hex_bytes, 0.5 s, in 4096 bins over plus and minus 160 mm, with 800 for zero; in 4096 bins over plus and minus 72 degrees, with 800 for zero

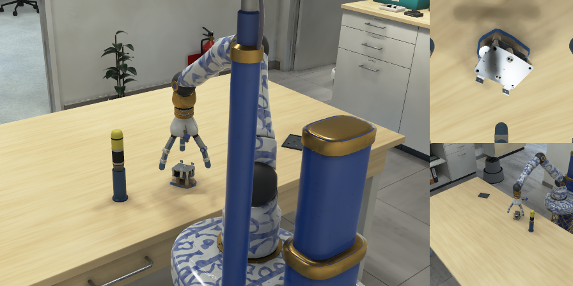R -73 797 1539, 1 100 0, -92 1 39, 142, tips 0 -81 147, 71 41 147, -71 41 147. Base. Camera 884, 1 43 90, 100 -3 0

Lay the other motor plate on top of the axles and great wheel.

80080080080080080011780089A81878B7BB81D8777C081E800800800
